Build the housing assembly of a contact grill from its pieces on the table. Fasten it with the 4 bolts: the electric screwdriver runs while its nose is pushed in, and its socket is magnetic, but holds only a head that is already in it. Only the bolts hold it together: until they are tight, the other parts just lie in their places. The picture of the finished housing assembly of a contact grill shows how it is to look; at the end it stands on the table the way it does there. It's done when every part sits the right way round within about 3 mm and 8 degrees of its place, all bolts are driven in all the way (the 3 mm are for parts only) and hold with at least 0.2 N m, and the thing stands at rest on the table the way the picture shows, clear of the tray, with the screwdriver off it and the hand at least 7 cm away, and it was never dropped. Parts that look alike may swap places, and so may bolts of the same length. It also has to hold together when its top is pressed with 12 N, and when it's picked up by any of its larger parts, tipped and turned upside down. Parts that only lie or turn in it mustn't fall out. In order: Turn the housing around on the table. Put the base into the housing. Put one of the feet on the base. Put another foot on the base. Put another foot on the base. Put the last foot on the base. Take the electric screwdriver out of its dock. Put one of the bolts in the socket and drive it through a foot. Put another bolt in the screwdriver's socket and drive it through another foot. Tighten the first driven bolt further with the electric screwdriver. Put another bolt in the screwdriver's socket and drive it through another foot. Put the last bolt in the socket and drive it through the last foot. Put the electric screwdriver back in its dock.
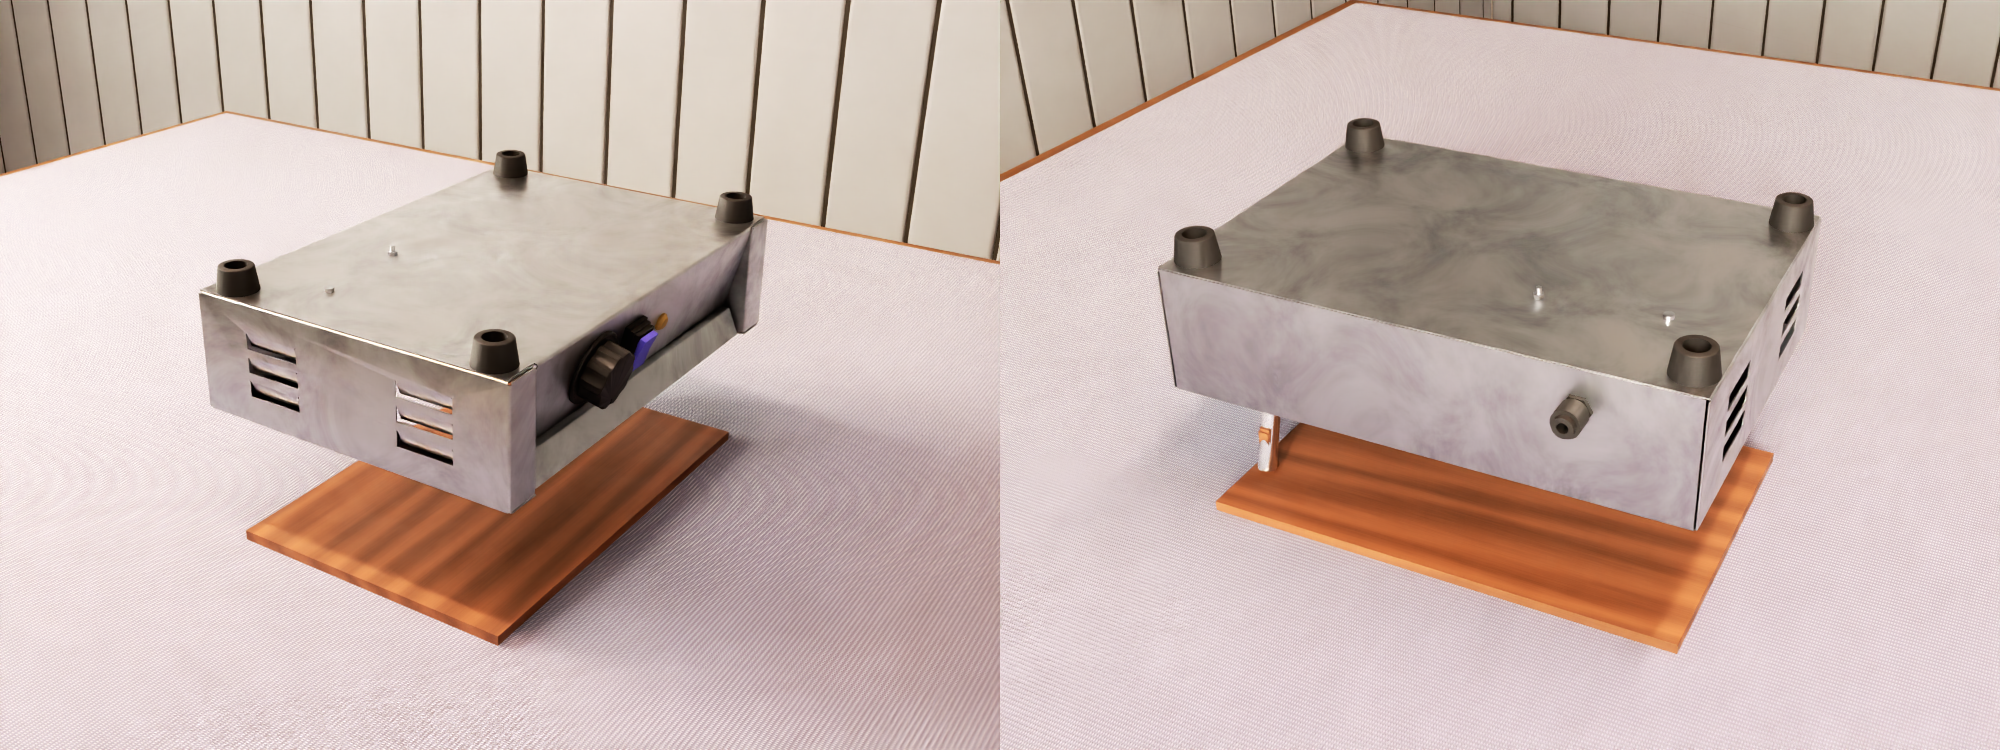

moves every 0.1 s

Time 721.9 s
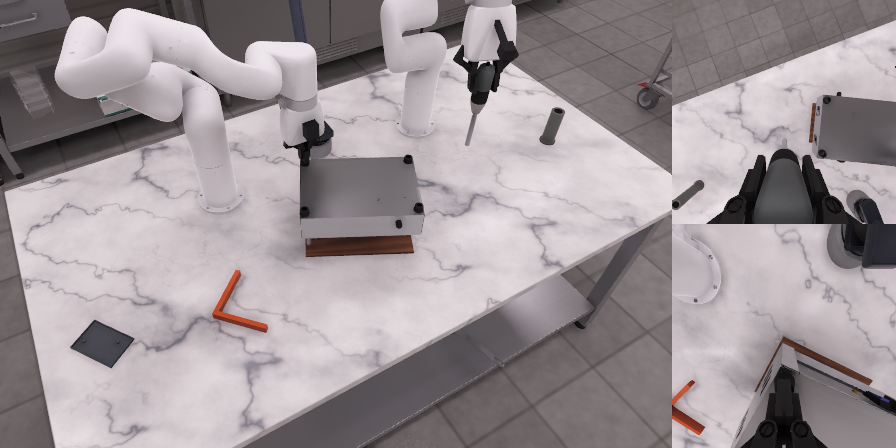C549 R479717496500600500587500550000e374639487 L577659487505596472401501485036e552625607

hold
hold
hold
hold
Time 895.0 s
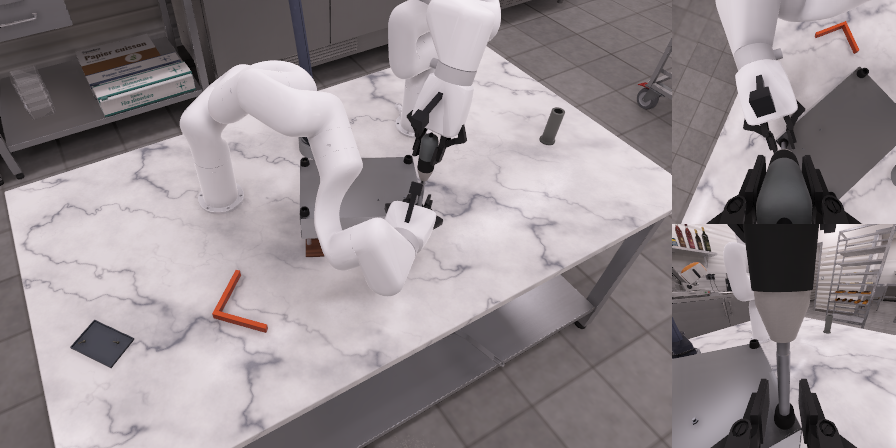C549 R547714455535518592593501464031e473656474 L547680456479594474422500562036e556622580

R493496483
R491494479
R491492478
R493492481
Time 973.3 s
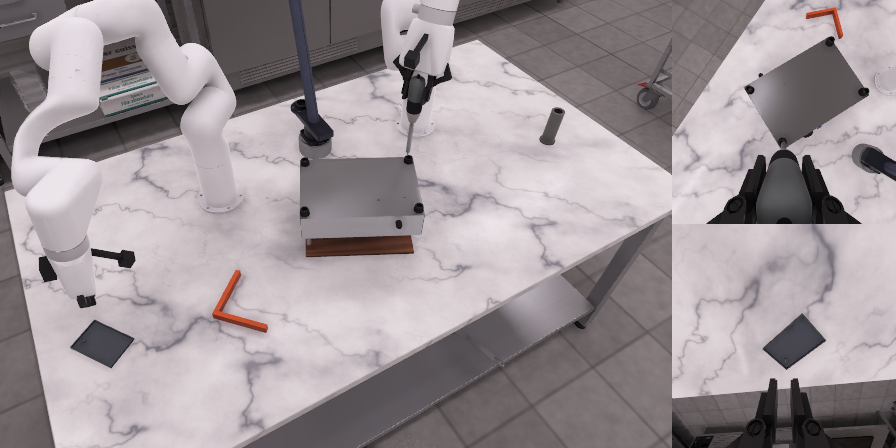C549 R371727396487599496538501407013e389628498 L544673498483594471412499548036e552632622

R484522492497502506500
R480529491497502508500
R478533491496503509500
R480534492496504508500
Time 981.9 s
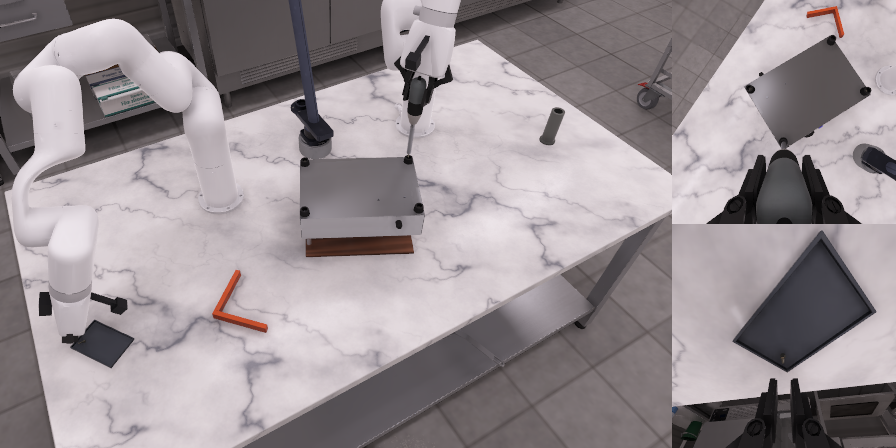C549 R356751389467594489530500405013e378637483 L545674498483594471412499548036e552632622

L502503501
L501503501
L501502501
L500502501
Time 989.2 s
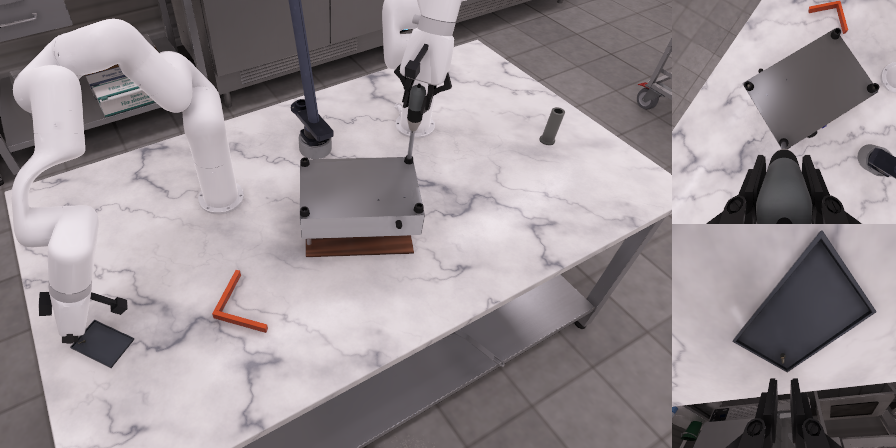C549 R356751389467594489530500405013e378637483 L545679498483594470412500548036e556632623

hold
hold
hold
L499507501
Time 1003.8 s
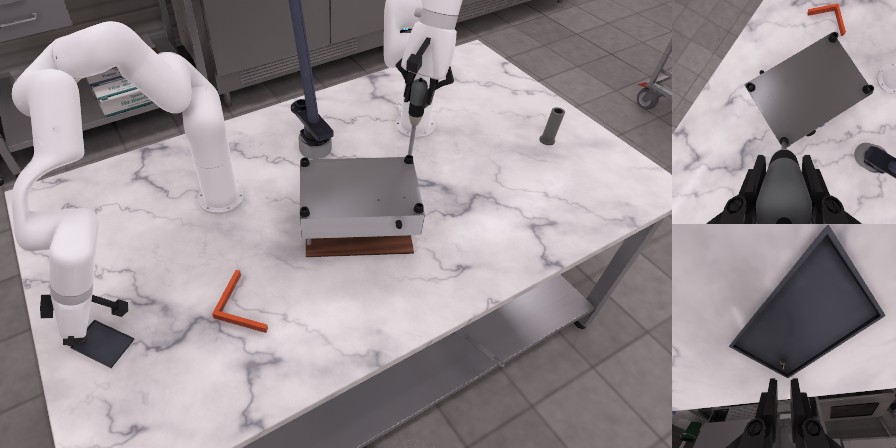C549 R356754389467594489530500405013e377638482 L545675498483594471412499548036e560631623

R499505500
R500505500
R500505500
R499505500
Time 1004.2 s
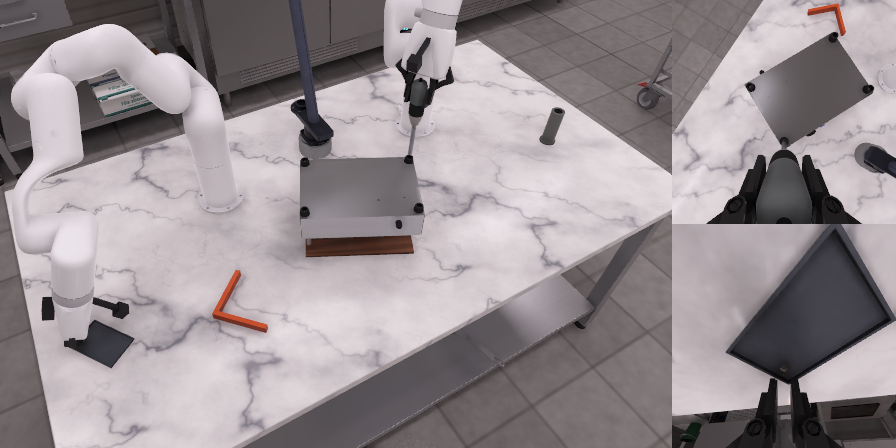C549 R356756390467594490530500405013e376640482 L545675498483594471412499548036e560631623

R499505499
R500504499
R500504501
R500503500
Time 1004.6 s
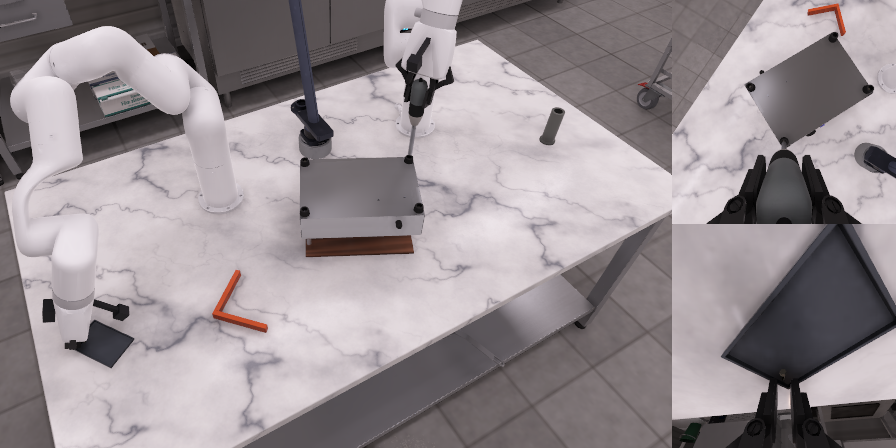C549 R356757389467594489530500405013e375641481 L545675498483594471412499548036e560631622

R500500500
hold
hold
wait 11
R500499501500502500500
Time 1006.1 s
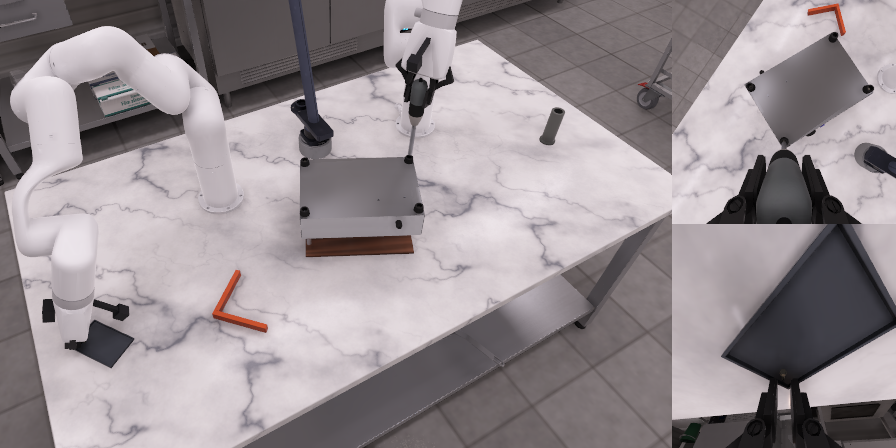C549 R356757389467594489530500405013e375641481 L545675498483594471412499548036e560631622

R500497501500504499500
R501494501501506498500
R501491501501509497500
R502488501500512496500
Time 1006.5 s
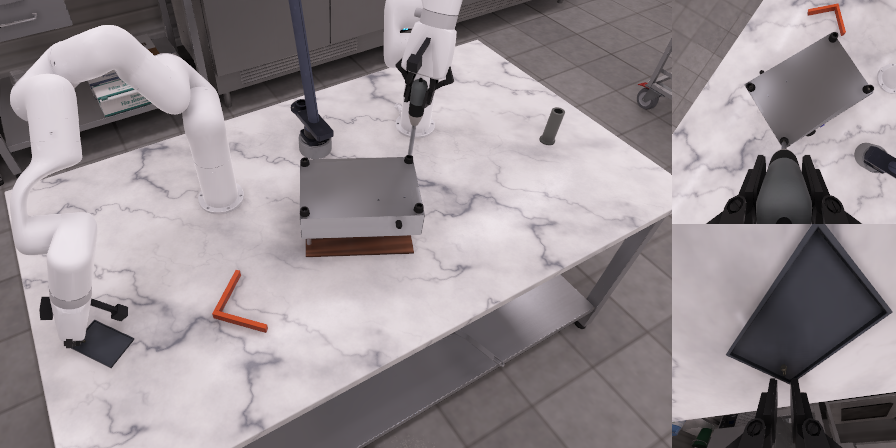C549 R356755390469595493522500402013e376640481 L545675498483594471412499548036e560631622

R501487503501515495500
R502487502501516495500
R505488501500516495500
R506489501500516494500
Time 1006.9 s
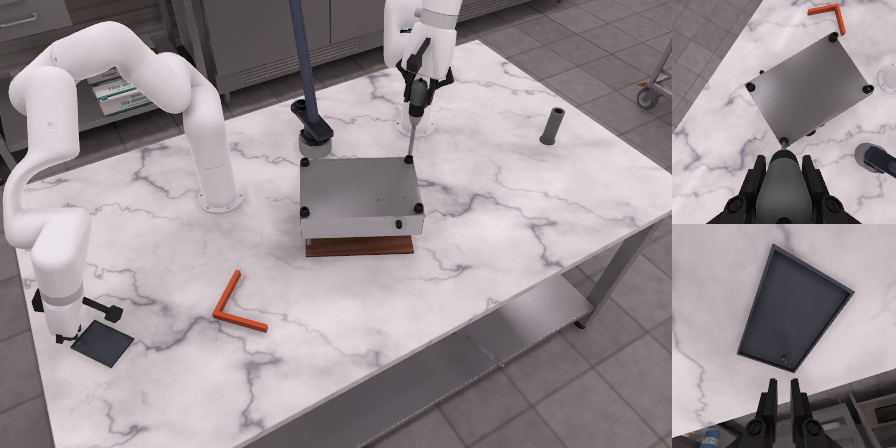C549 R357750391475597500498499400013e377639482 L545675498483594471412499548036e560631622

R506488501500516494500
R507490503500516495500
R508490502499515495500e506495502
R507491502498515495500
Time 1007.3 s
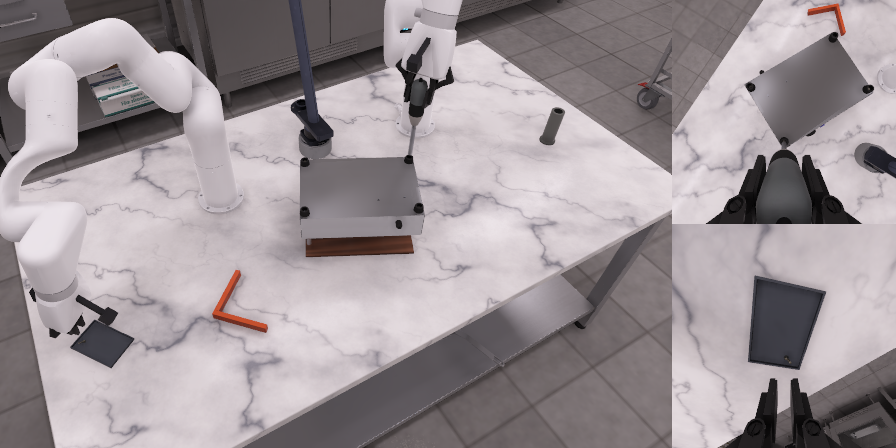C549 R360745392484599504475500403013e378637484 L545675498483594471412499548036e560631622

R506491502498516495500
R507494503499516495500
R506494502498515495500
R506495503497515495500
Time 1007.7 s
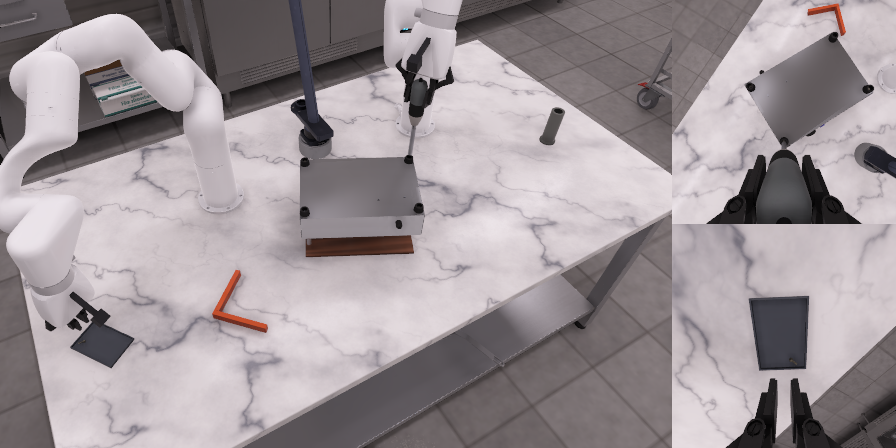C549 R363742392491599504455499411013e380635485 L545675498483594471412499548036e560631622

R506496503497515496500
R506497502498513496500
R504498502498511497500
R501499502498509498500
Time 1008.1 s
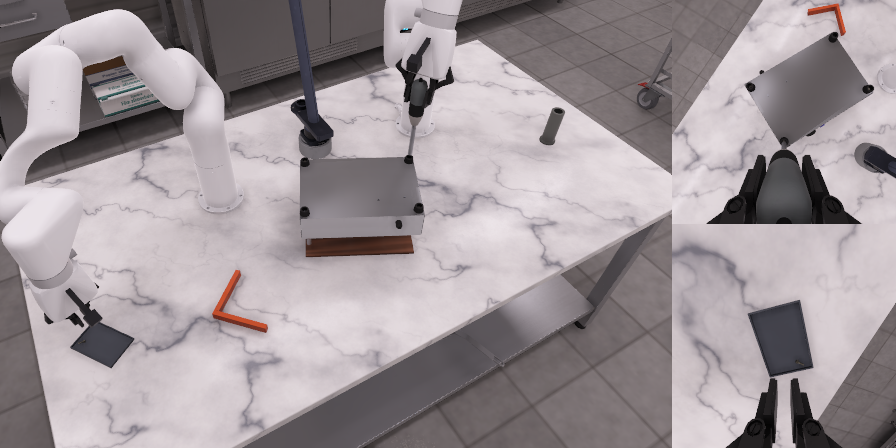C549 R365741394498600501436499423013e381634488 L545675498483594471412499548036e560631622

R503499500499506498500
Re503499499
R499500500
hold
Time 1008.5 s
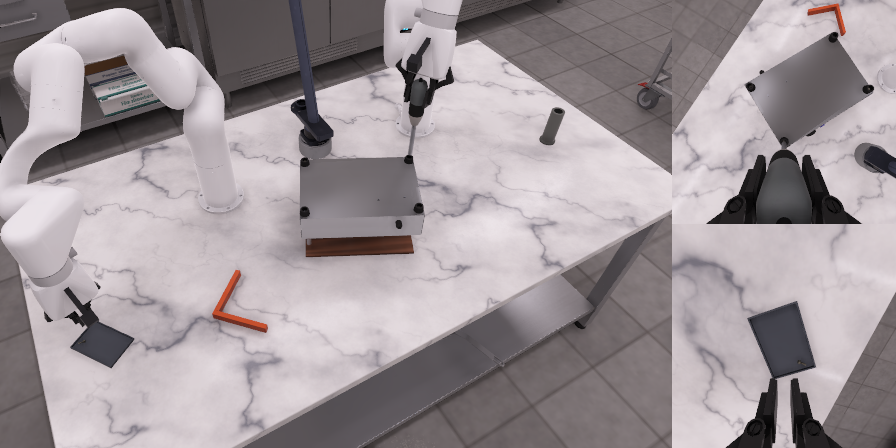C549 R366740394500600500432500427013e382633488 L545675498483594471412499548036e560631622

hold
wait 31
R500499500
R500495500500498501500
R499490499501496501500
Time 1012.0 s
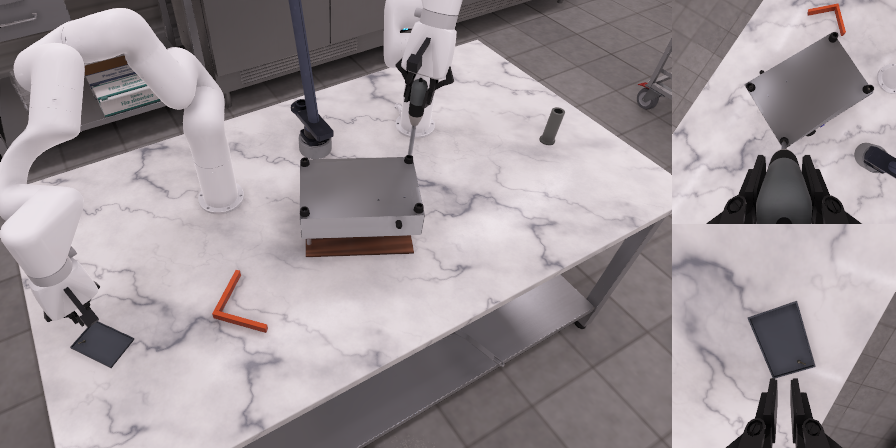C549 R365739394499600500433500426013e383633488 L545675498483594471412499548036e560631622

R499482499502492502500
R498475500502488503500
R498470498502485504500
R498471498504484505500
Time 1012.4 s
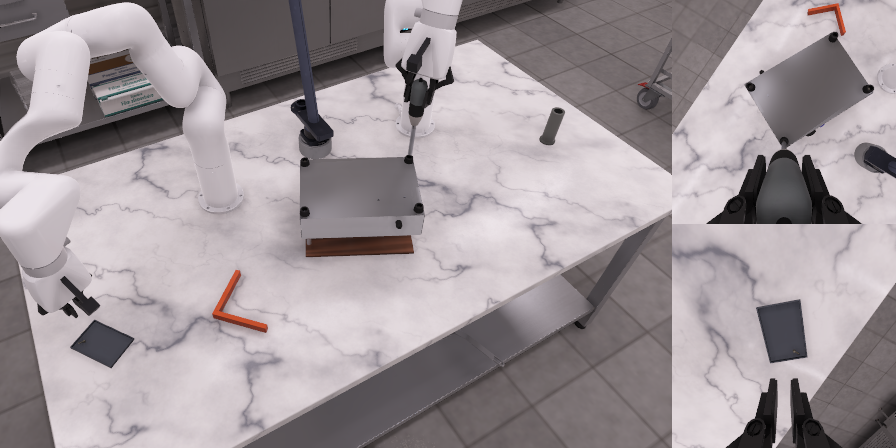C549 R365731394495600502444499417013e387631490 L545675498483594471412499548036e560631622

R496478498504484505500
R494489498503484505500
R491503499502484505500
R493512497502484505500e496503495
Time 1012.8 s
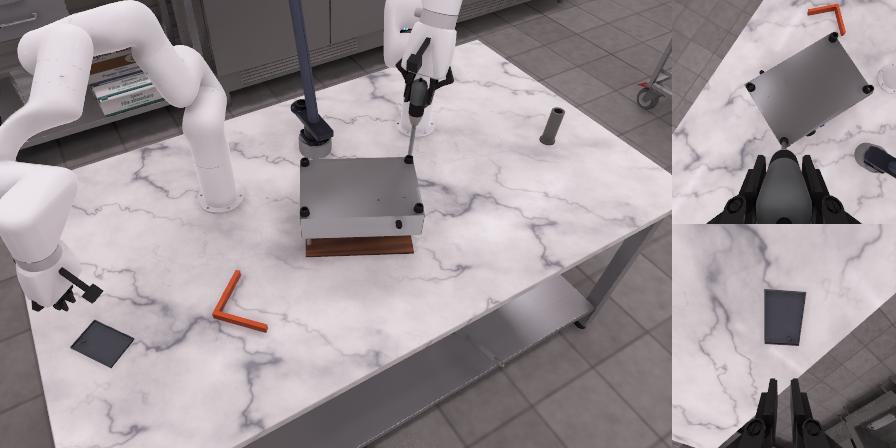C549 R362724392486599504468499405013e387630490 L545675498483594471412499548036e560631622

R492520497502484505500
R492523496501483506500
R494528498501483506500
R495529498500483506500
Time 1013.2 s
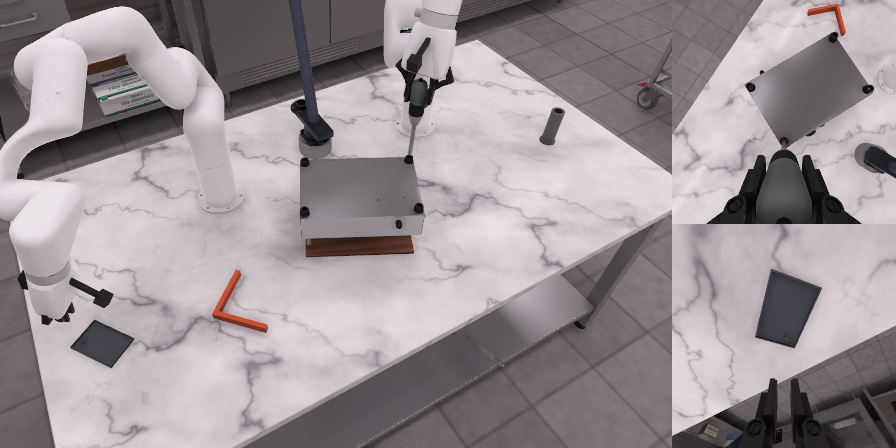C549 R359734391477597502493500400013e383633487 L545675498483594471412499548036e560631623

R494530498500483506500
R494529498499483506500
R495526498499485506500
R496522498499487505500
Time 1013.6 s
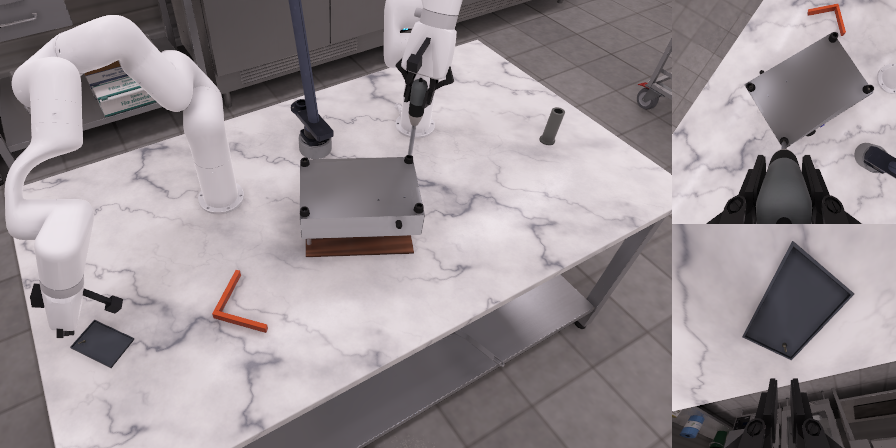C549 R357745390470595496515501401013e378637485 L545675498483594471412499548036e560631623

R499514498499491503500
R500508500499494502500
R500503499e503499499
hold
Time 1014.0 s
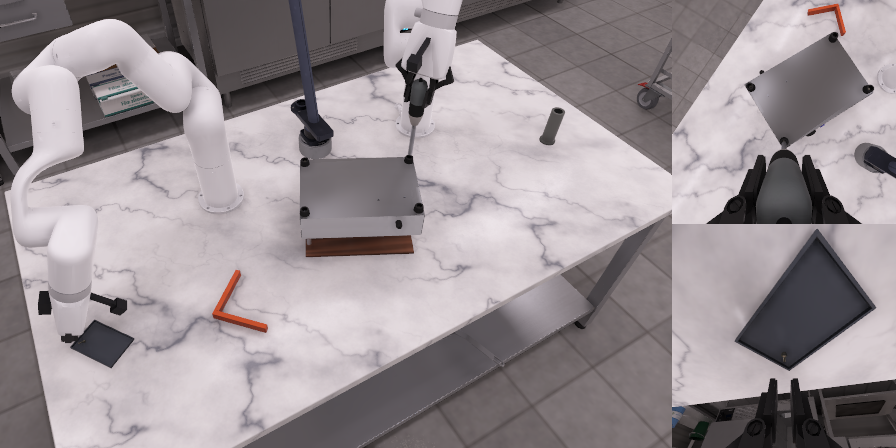C549 R356751390467594491527501404013e377638484 L545675498483594471412499548036e560631623

hold
hold
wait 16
R500501500500499500500
R500503501500498500500
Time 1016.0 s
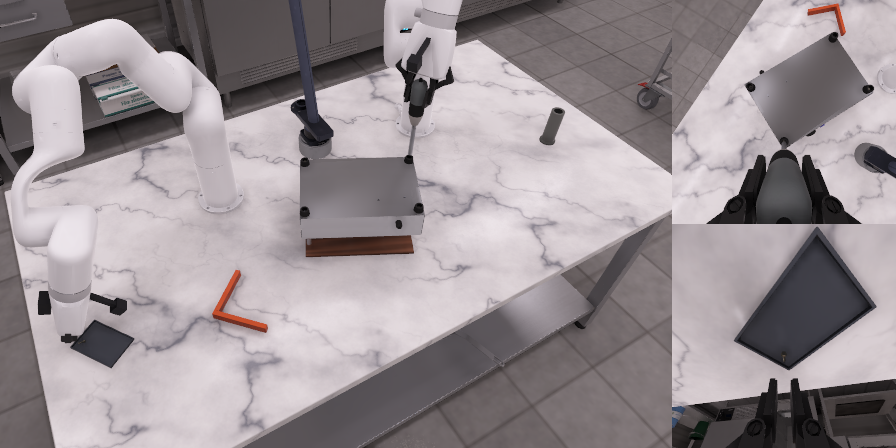C549 R356751390467594491527500404013e378638483 L545675498483594471412499548036e560631622

R499505501500497500500
R499505500
R500505500
R501505499
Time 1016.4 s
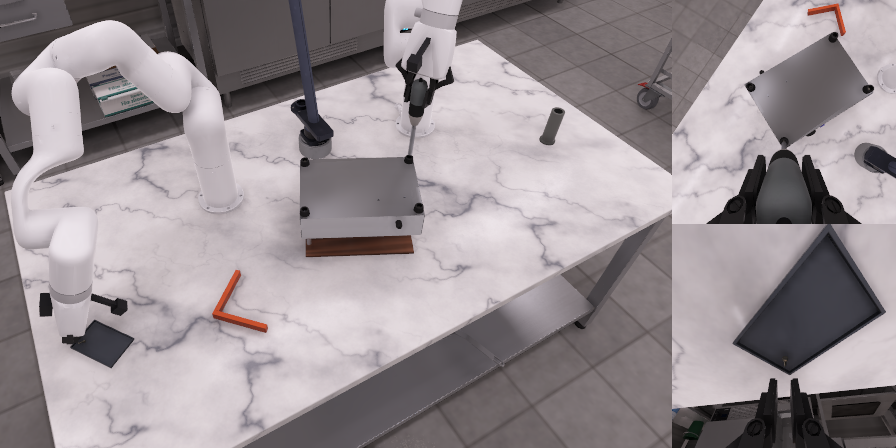C549 R356753390467594490530500405013e376639483 L545675498483594471412499548036e560631622

R500506500
R499506500
R499505500
R499505499
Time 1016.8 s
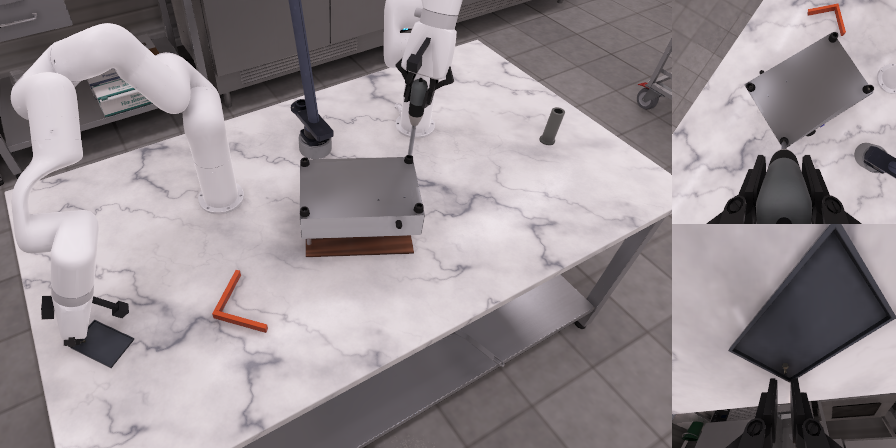C549 R356755390467594490530500405013e375640482 L545675498483594471412499548036e560631623

R500505499
R500506500
R501505499
R500503500
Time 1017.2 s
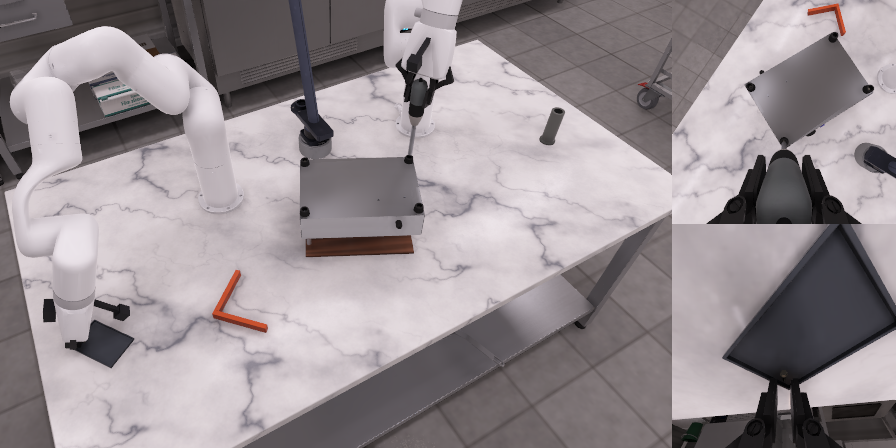C549 R356757389467594490530500405013e374641481 L545675498483594471412499548036e560631623

R500500501
hold
hold
R499500500
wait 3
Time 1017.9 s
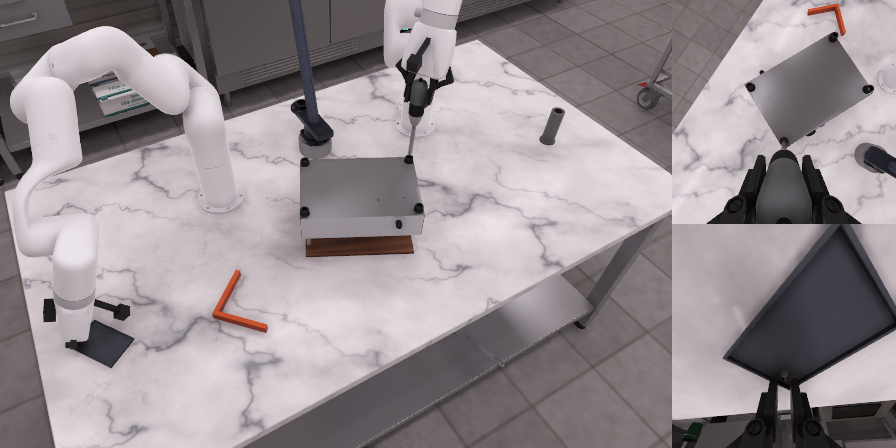C549 R356757390467594490530500405013e374641481 L545675498483594471412499548036e560631622

hold
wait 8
R500499500500501500500
R500498500500503499500
R501495500500505498500
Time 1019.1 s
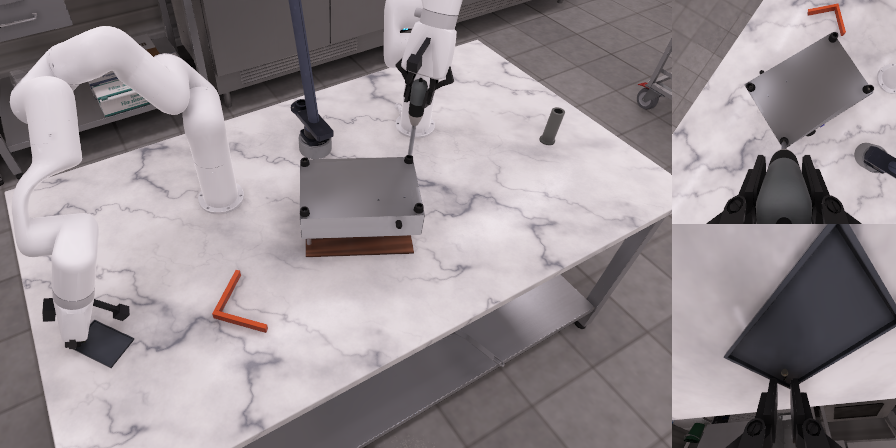C549 R356757390467594491528500404013e374641481 L545675498483594471412499548036e560631622

R502493500501508497500
R503491500501511497500
R503490501501514496500
R503488502500515495500
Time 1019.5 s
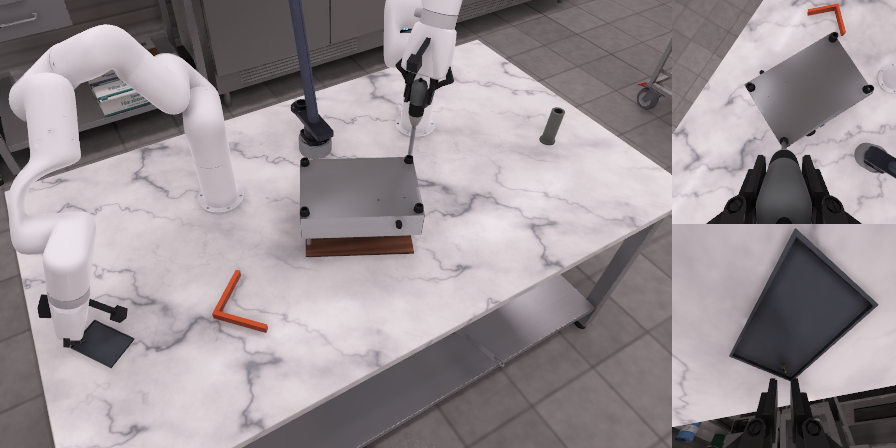C549 R357753390471596496512500401013e375640482 L545675498483594471412499548036e560631622

R503487502500516494500
R505488503500516494500
R505488502500516495500
R507490503500516495500
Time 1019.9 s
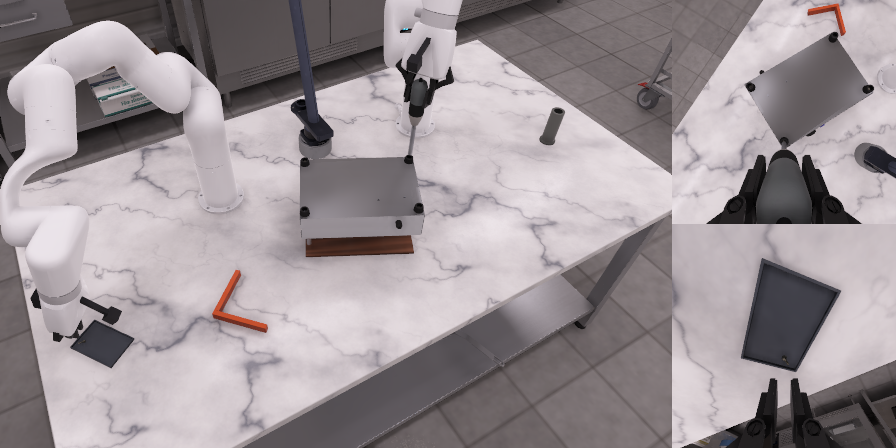C549 R358748391478598502489499401013e376639483 L545675498483594471412499548036e560631622

R507490503499516494500
R507490502499515494500e505495503
R506491502499515495500
R508493502498515495500
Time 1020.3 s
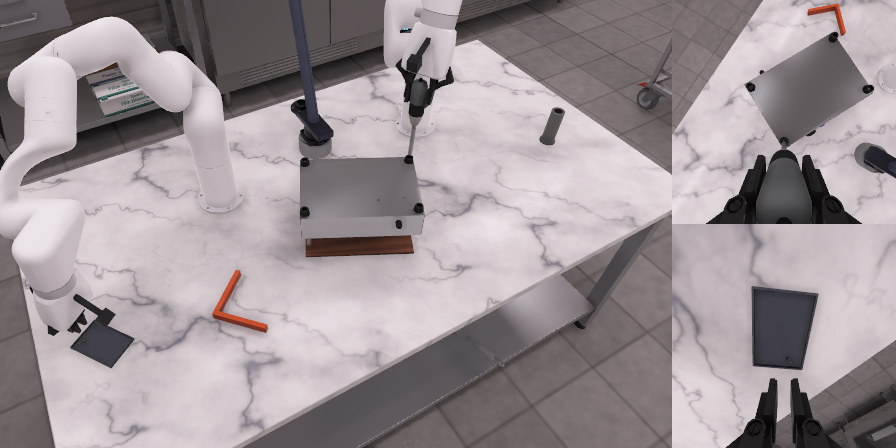C549 R362744392487599504466500406013e378637485 L545675498483594471412499548036e560631622

R505494503498515496500
R507494502498515495500
R506495502498515495500
R505496503497515496500
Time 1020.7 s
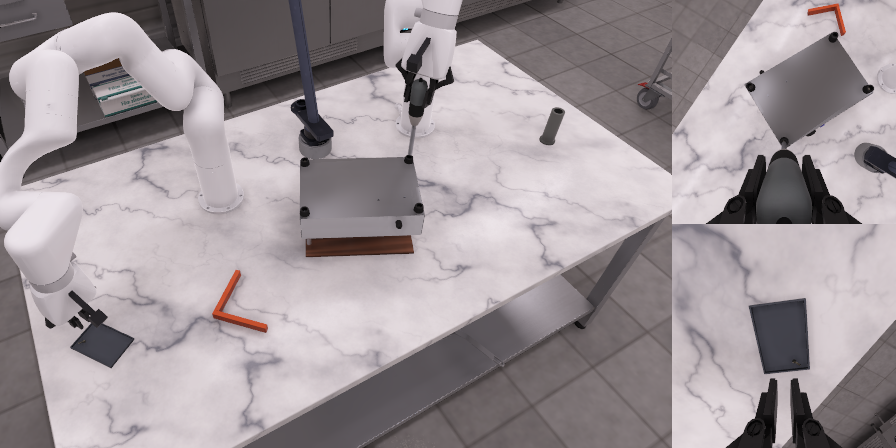C549 R364741393495600503445500416013e379636487 L545675498483594471412499548036e560631622

R505497502497513497500
R504498501498510497500
R501500501499507498500
R502500500499503499500
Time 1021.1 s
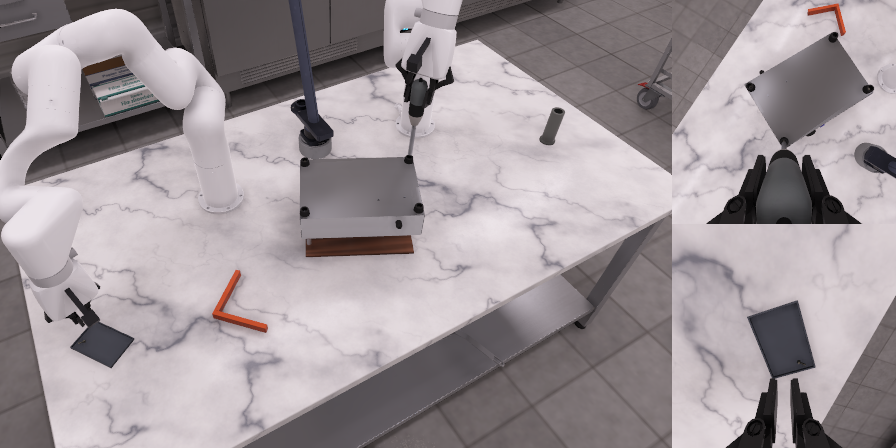C549 R366741394499600500433500426013e380634489 L545675498483594471412499548036e560631622

hold
hold
hold
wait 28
R500499500
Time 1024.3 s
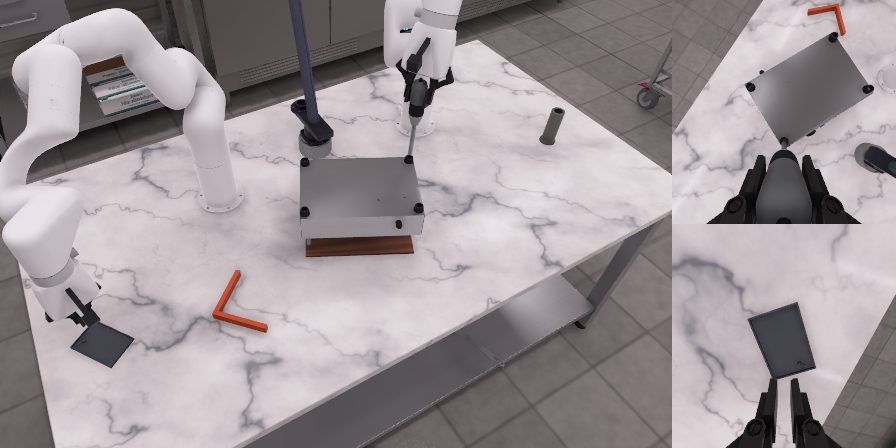C549 R366741394499600500432499426013e380634489 L545675498483594471412499548036e560631622

R499495501501498500500
R499488501501495501500
R499478500502491502500
R500472499503488503500e514491502
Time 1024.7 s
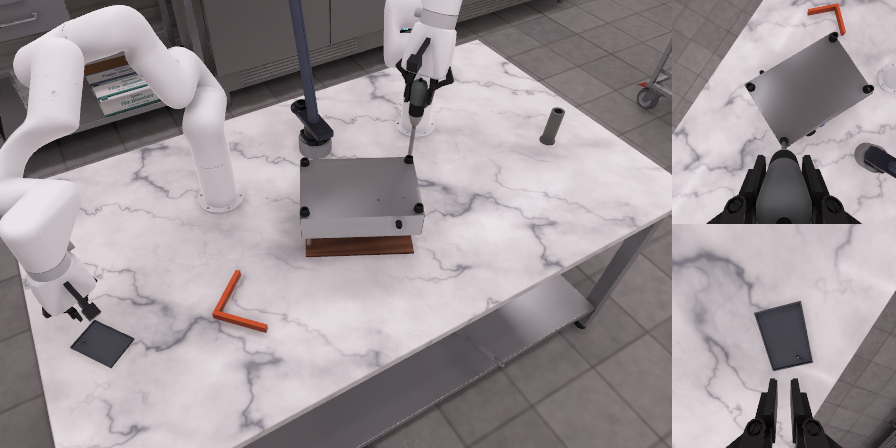C549 R366736394498600502438500422013e382633490 L545675498483594471412499548036e560631622

R496468499503486504500
R495471499503484505500
R492480498503484505500
R494491497503484505500
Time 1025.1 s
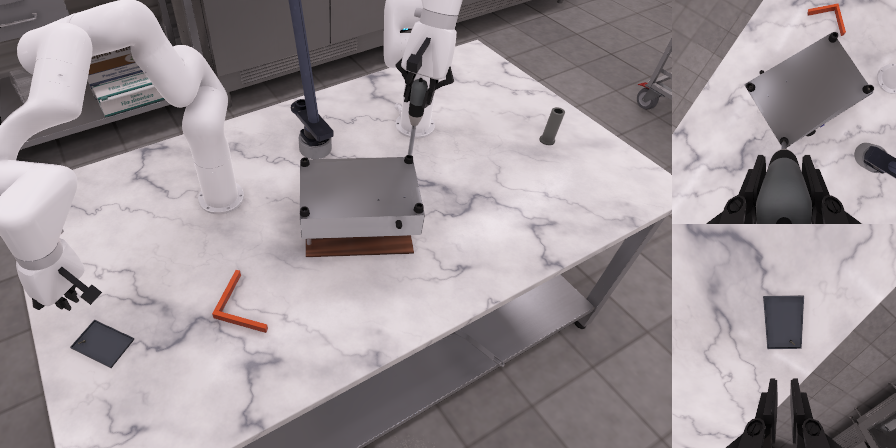C549 R363723393489599504460499408013e387630491 L545675498483594471412499548036e560631622

R492504497503484505500
R493513497502484505500
R492521498502484505500
R492525496501483506500
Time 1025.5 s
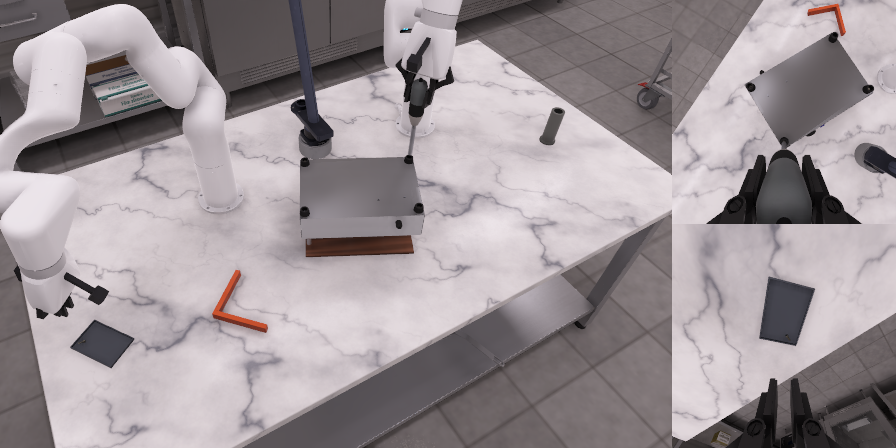C549 R360730392481598504484501401013e384632489 L545675498483594471412499548036e560631623

R493528496500483506500
R494530496500482506500
R495530497500483506500
R495530498499483506500e493506493
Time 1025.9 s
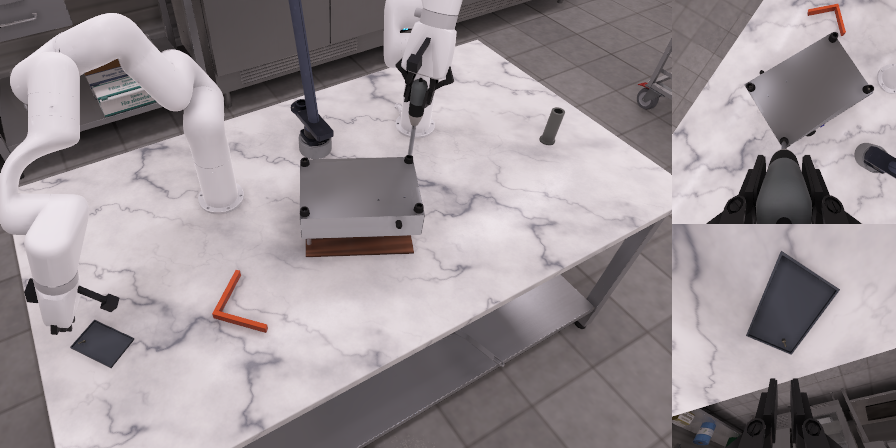C549 R357742390472596498510501400013e378636486 L545675498483594471412499548036e560631623

R496525498499485506500
R498520499499487505500
R500514499499490503500
R499509500499494502500
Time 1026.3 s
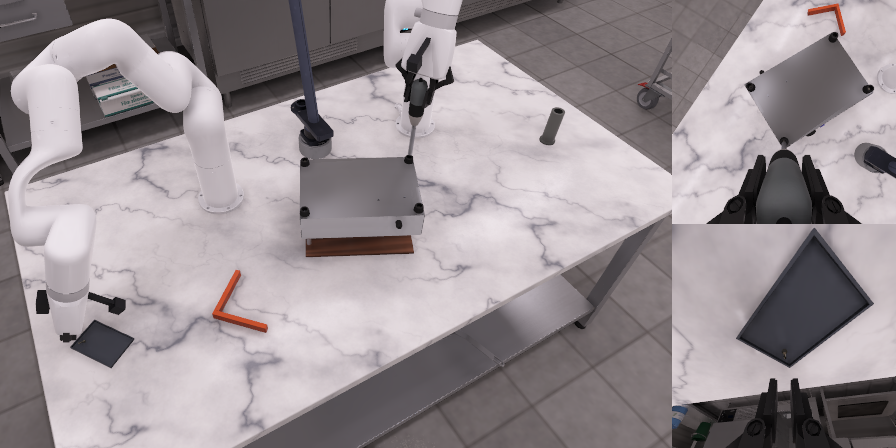C549 R356750390467594492526501403013e376638484 L545675498483594471412499548036e560631623

R501504499
hold
hold
hold
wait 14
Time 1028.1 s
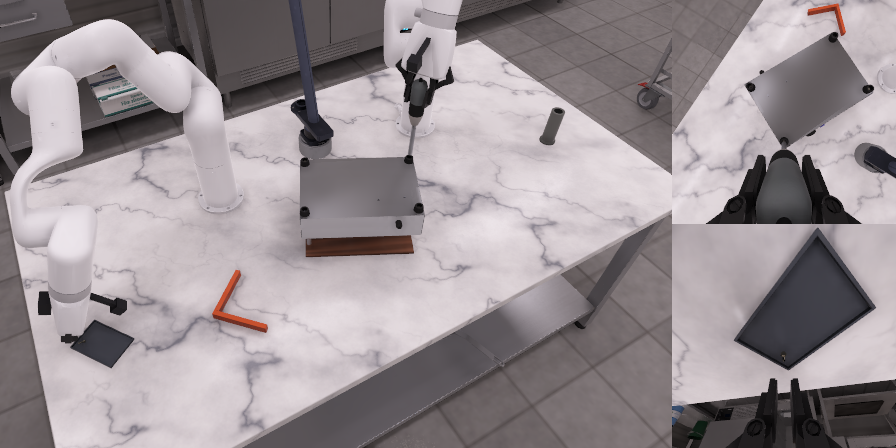C549 R356751389467594491528501404013e376639484 L545675498483594471412499548036e560631622

R500501500500498500500
R500503500500496500500
R500505500500496500500
R500506500
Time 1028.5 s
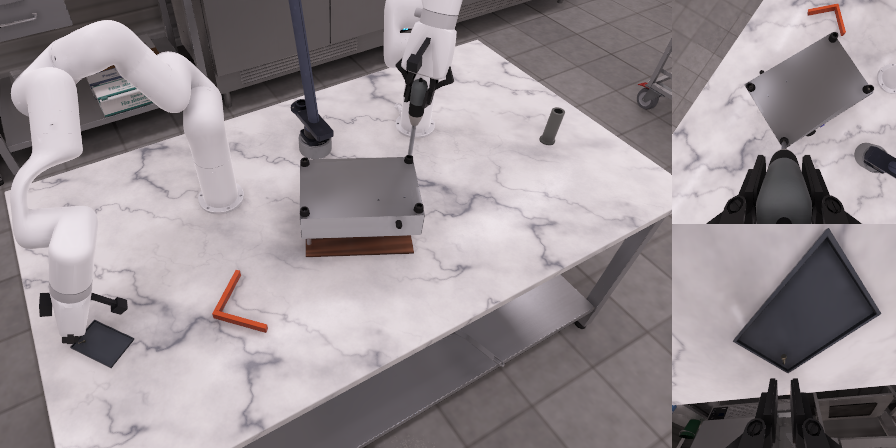C549 R356752389467594489532501405013e375639484 L545675498483594471412499548036e560631622

R500506500
R500506500
R500506500
R500506500
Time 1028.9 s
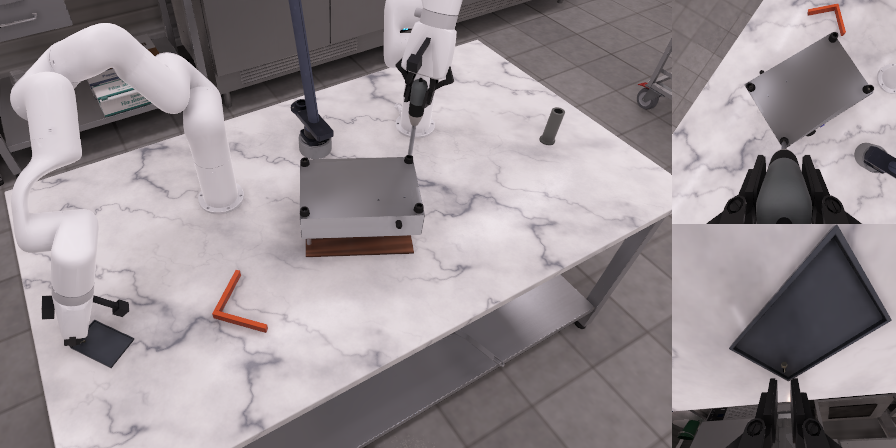C549 R356755390467594489532501405013e374640483 L545675498483594471412499548036e560631623

R500506499
R499506500
R499505501
R500505500
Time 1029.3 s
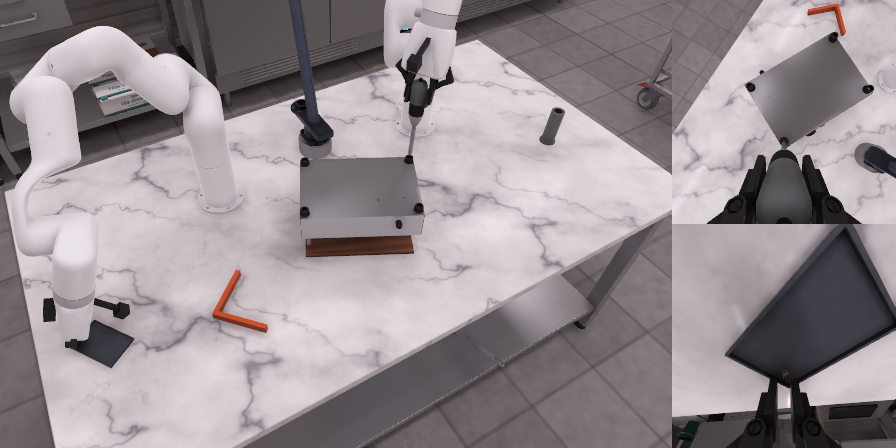C549 R356757390467594489532501405013e373642483 L545675498483594471412499548036e560631623

R501504500
R500500500
hold
hold
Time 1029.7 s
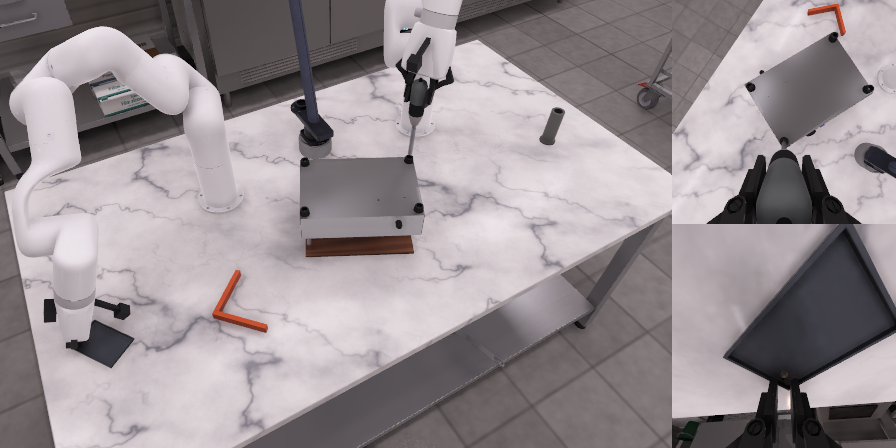C549 R356757389467594489532500405013e372642482 L545675498483594471412499548036e560631622

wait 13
R501499500
R501498501500502499500
R501495501500505498500
R501492501500509497500
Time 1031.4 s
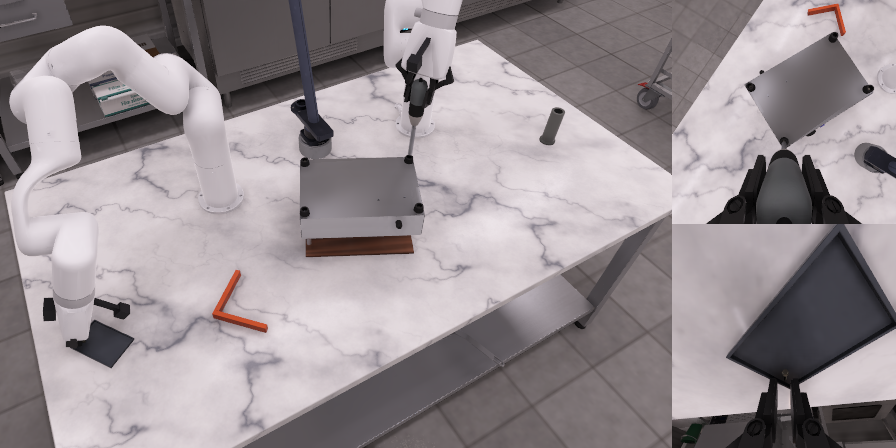C549 R356756390468594491529500404013e373642483 L545675498483594471412499548036e560631622

R503489500500512496500
R503489502501514496500
R503488502501515495500
R504488501501517494500
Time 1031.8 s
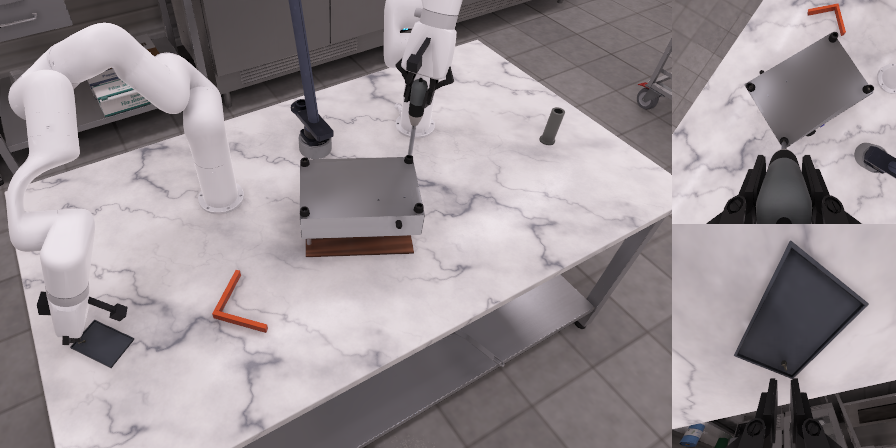C549 R358752390473596497509499400013e374640484 L545675498483594471412499548036e560631622

R503489502501517495500
R506490502500516495500
R505488502499515495500
R506490503499515495500
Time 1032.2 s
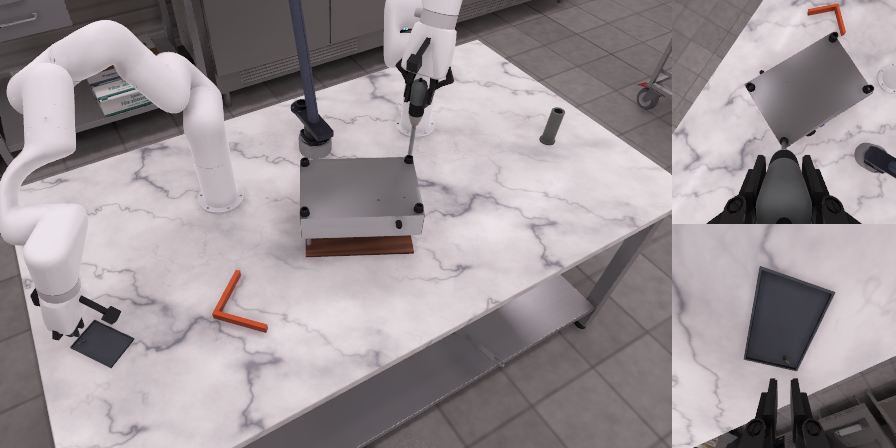C549 R359747391480598502485499401013e375639485 L545675498483594471412499548036e560631622

R506491503499516495500e505495502
R506492502499516495500
R505492502498515495500
R506494503498516494500
